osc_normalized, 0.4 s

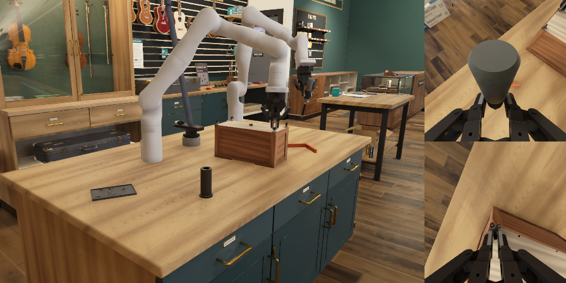R 537 -50 195, 0 0 -100, -87 -50 0, 8. L 472 402 288, 37 -34 -87, -68 -74 0, 30. Camera 1226 -1304 464, -62 75 -24, 77 64 1

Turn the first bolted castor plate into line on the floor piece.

[0.013, -0.001, -0.012, 0.002, -0.001, -0.187, 1.00, 0.000, 0.000, 0.000, 0.000, 0.000, 0.000, 1.00]
